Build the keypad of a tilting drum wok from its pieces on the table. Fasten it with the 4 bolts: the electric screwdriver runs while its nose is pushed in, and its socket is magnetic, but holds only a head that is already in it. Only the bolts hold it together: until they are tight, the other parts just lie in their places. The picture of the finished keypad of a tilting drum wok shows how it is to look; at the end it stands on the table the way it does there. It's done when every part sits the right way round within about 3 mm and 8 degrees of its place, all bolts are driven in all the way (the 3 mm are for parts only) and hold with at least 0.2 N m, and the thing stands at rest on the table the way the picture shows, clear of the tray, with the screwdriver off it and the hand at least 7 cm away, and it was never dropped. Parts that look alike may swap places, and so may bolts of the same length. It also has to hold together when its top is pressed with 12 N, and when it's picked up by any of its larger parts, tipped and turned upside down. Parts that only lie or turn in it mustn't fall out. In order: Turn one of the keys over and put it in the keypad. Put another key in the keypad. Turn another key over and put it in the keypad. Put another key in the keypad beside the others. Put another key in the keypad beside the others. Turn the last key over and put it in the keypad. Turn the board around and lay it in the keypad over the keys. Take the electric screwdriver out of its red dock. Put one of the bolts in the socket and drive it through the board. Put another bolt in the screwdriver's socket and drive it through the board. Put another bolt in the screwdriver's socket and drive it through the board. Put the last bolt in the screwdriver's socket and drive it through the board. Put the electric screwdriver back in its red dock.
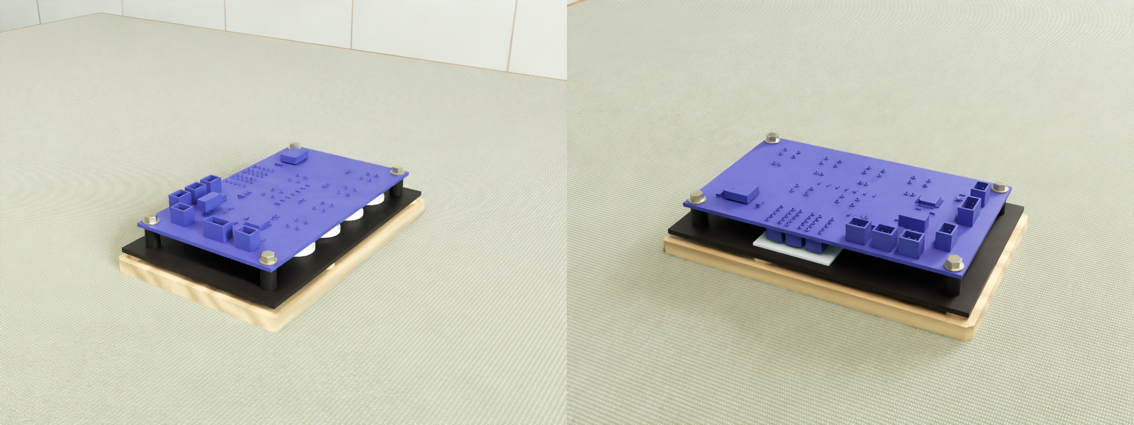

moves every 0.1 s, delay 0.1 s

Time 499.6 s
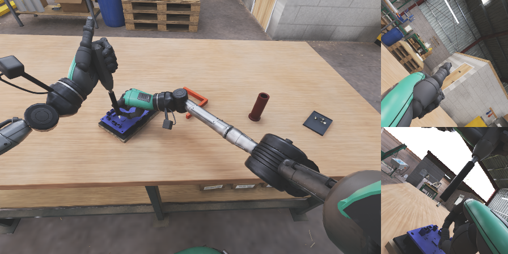C550 R443615357430572502429430502000t517542606i519551607m506545563r490543556l478542551e548583296 L460555351588485545547514413000t566405579i521458578m505462575r489464572l471455575e388565237 E482542

L496524498
L499518499
L501513499
L501506500
L501502500
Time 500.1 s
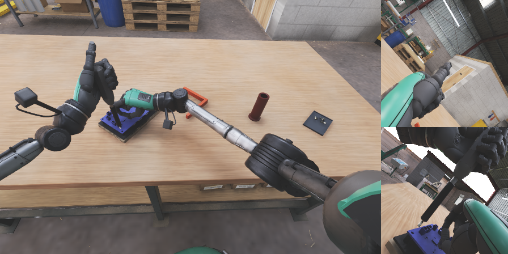C550 R443615357430572502428430502000t517542606i519551607m506545563r490543556l478542551e548583296 L458566350587484546549515414000t566405579i521458578m505462575r489464572l471455575e390571234 E482542

L500499500500499501500
hold
hold
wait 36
L501500499
L501502499
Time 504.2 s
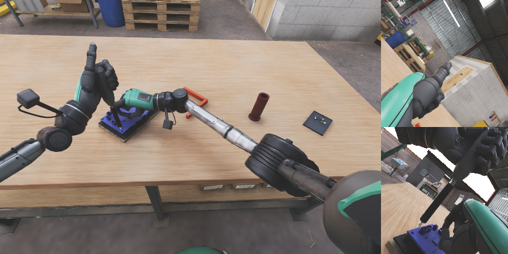C550 R443615357430572502428430502000t517542606i519551607m506545563r490543556l478542551e548583296 L458566350587485547549515414000t566405579i521458578m505462575r489464572l471455575e390571234 E482542

L501504499
L501504499
L501503499
L501501499
hold
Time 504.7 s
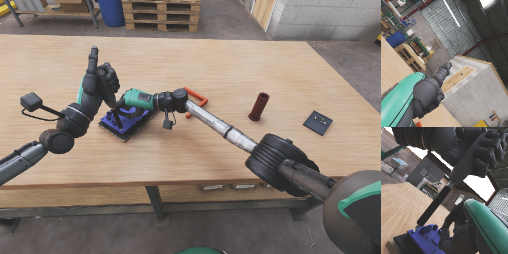C550 R443615357430572502428430502000t517542606i519551607m506545563r490543556l478542551e548583296 L459568350587485547549515414000t566405579i521458578m505462575r489464572l471455575e390572234 E482542

hold
hold
hold
hold
hold
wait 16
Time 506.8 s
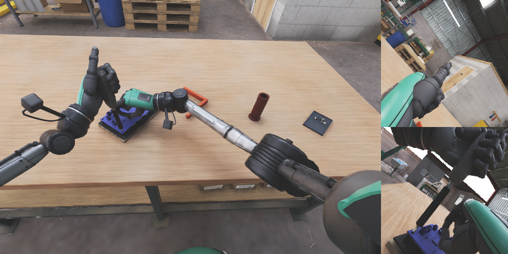C550 R443615357430572502428430502000t517542606i519551607m506545563r490543556l478542551e548583296 L459568350587485547549515414000t566405579i521458578m505462575r489464572l471455575e390572234 E482542

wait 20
L500500499
hold
hold
L500499499
L500500499
L500501499
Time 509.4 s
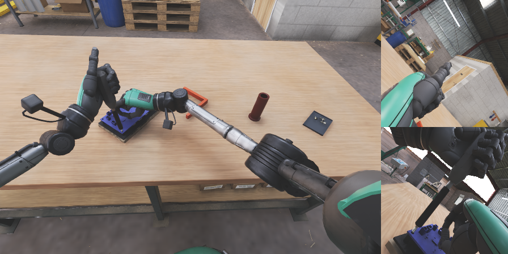C550 R443615357430572502428430502000t517542606i519551607m506545563r490543556l478542551e548583296 L459568349587485547549515414000t566405579i521458578m505462575r489464572l471455575e390572233 E482542

L501502500
L501502500
hold
L500502500
hold
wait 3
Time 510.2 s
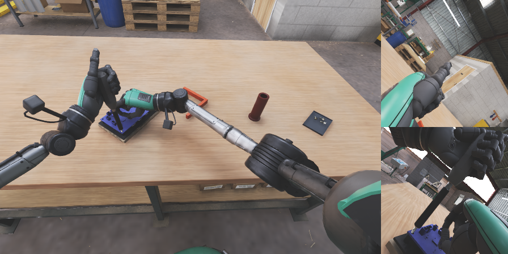C550 R443615357430572502428430502000t517542606i519551607m506545563r490543556l478542551e548584297 L459569349587485547549515414000t566405579i521458578m505462575r489464572l471455575e390572234 E482542

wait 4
L500501500
L500499500
L500498499
L500498499
L500497499
hold
hold
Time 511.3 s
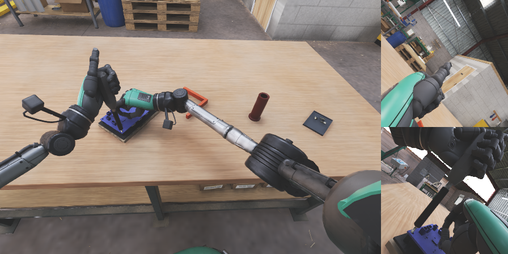C550 R443615357430572502428430502000t517542606i519551607m506545563r490543556l478542551e548583296 L459568349587485547549515414000t566405579i521458578m505462575r489464572l471455575e390572233 E482542

L501499500
L501500500
L500501500
L499502500
hold
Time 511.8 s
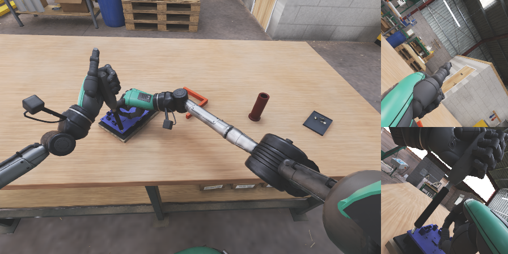C550 R443615357430572502428430502000t517542606i519551607m506545563r490543556l478542551e548583296 L459569349587485547549515414000t566405579i521458578m505462575r489464572l471455575e391572233 E482542

L500502500
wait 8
L499500500
L499499500
L499498500
L500497499
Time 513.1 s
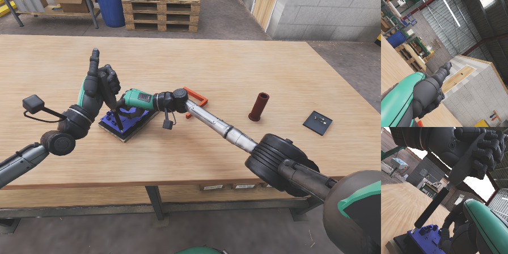C550 R443615357430572502428430502000t517542606i519551607m506545563r490543556l478542551e548584297 L459569349587485547549515414000t566405579i521458578m505462575r489464572l471455575e390572234 E482542

L501496499
hold
L501499500
L500501500
L499501500
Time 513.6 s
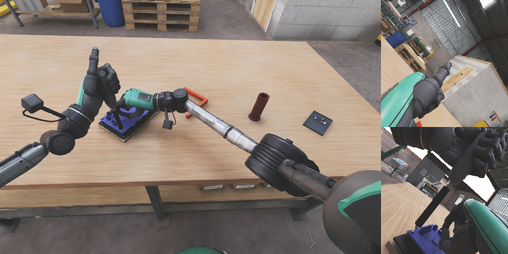C550 R443615357430572502428430502000t517542606i519551607m506545563r490543556l478542551e548583296 L459568349587485547549515414000t566405579i521458578m505462575r489464572l471455575e391572233 E482542

L499501500
L500501499
L500501499
hold
L500500500
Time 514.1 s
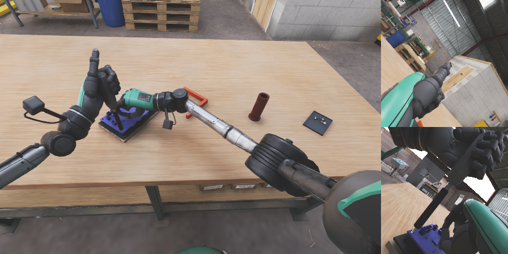C550 R443615357430572502428430502000t517542606i519551607m506545563r490543556l478542551e548583296 L459569349587485547549515414000t566405579i521458578m505462575r489464572l471455575e391572233 E482542

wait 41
L500500500
L500502500
L500503500
L500503499m500499495
L500502499
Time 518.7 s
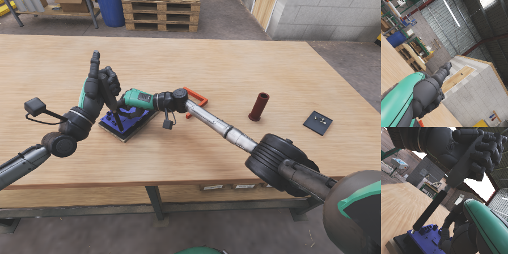C550 R443615357430572502428430502000t517542606i519551607m506545563r490543556l478542551e548583296 L459570349587485547549515414000t566405579i521458578m505462575r489464572l471455575e391573234 E482542

L500502499
L500503500
L500504500
L500504500
L500504500
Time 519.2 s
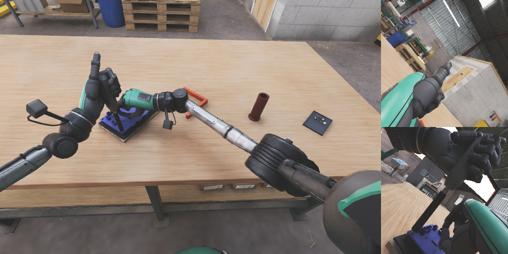C550 R443615357430572502428430502000t517542606i519551607m506545563r490543556l478542551e547584297 L459571349587485547549515414000t566405579i521458578m505462574r489464572l471455575e391573234 E482542

L500504500
L500505500
hold
hold
hold
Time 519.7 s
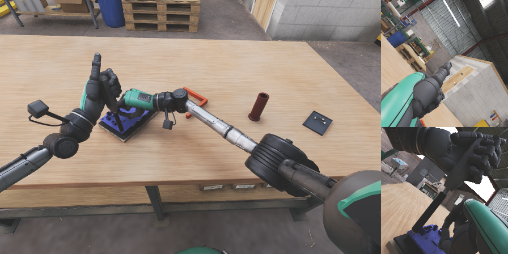C550 R443615357430572502428430502000t517542606i519551607m506545563r490543556l478542551e547584297 L459572350587485547549515414000t567405579i521458578m505462574r489464572l471455575e391573234 E482542

L499504499
hold
hold
L500505500
hold
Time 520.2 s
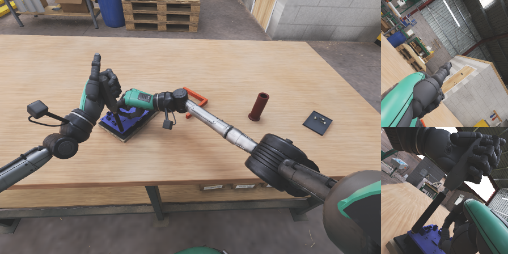C550 R443615357430572502428430502000t517542606i519551607m506545563r490543556l478542551e547584297 L459572350587485547549515414000t567405579i521458578m505462574r489464572l471455575e391573234 E482542

hold
hold
hold
hold
L499504499
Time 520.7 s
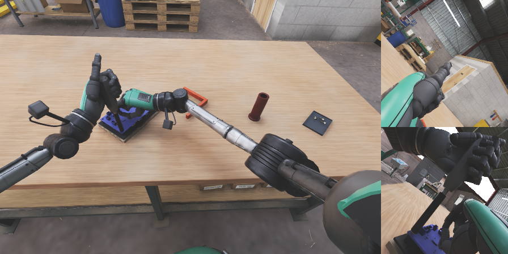C550 R443615357430572502428430502000t517542606i519551607m506545563r490543556l478542551e547584297 L459572350587485547549515414000t567405579i521458578m505462574r489464572l471455575e391573234 E482542

L499505499
hold
hold
hold
hold
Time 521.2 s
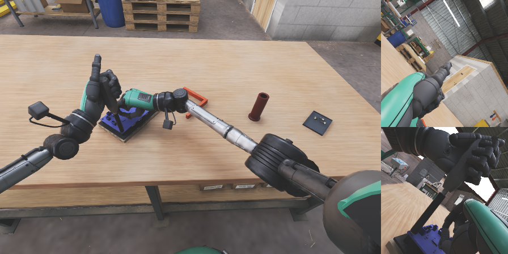C550 R443615357430572502428430502000t517542606i519551607m506545563r490543556l478542551e547584297 L459572349587485547549515414000t567405579i521458578m505462574r489463572l471455575e391573234 E482542

L500504500
L500505500
hold
hold
hold
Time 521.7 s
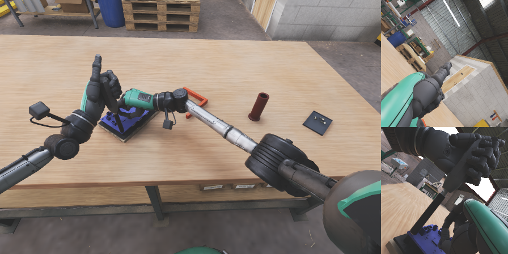C550 R443615357430572502428430502000t517542606i519551607m506545563r490543556l478542551e547584297 L459573350587485547549516414000t567405579i521458578m505462574r489464572l471455575e391573234 E482542

hold
hold
hold
L499504500
hold
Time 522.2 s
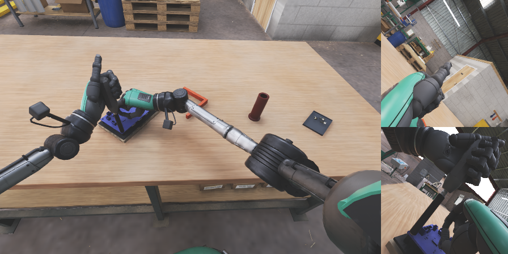C550 R443615357430572502428430502000t517542606i519551607m506545563r490543556l478542551e547584297 L459573350587485547549515414000t567405579i521458578m505462574r489464572l471455575e391573234 E482542

hold
hold
Lr500500495
L500504500e525537482
hold
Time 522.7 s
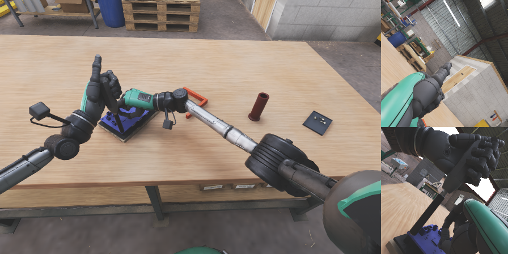C550 R443615357430572502428430502000t517542606i519551607m506545563r490543556l478542551e547584297 L459573350587485547549516414000t567405579i521457578m505462574r489464572l471455575e391573234 E482542

hold
hold
hold
L500504500
L501503499
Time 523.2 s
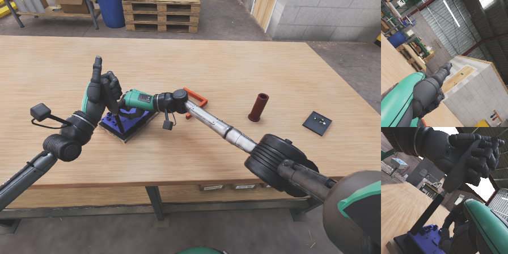C550 R443615357430572502428430502000t517542606i519551607m506545563r490543556l478542551e547584297 L459573350587485547549516415000t567405580i521458578m505462574r489464572l471455575e398583230 E482542

L502503498
L502503497
hold
L501504498
hold
